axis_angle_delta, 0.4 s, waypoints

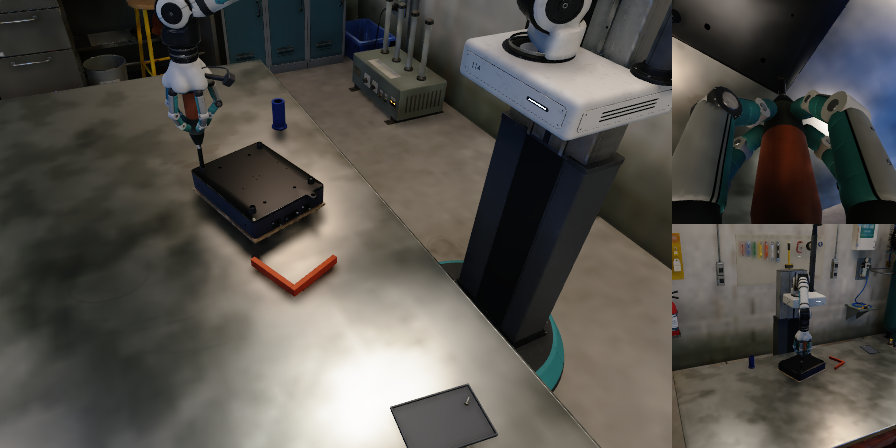R 723 -320 204, 2 -1 -100, 100 -8 2, 30, tips 0 -24 145, 22 -7 146, 13 18 146, -13 18 146, -22 -7 146. Base. Camera 874 729 773, -34 -68 -65, -90 43 2

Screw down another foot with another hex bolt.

position: 0.0 -0.1 0.0; rotation: 0.85 0.53 0.01 0.2; gripper: 1.5; thumb: 0.1 2.4 -1.4; index: -2.8 0.7 -1.8; middle: -1.6 -2.4 -1.8; ring: 1.8 -2.5 -2.0; little: 3.0 0.7 -1.9
base: 0.0 0.0 0.0
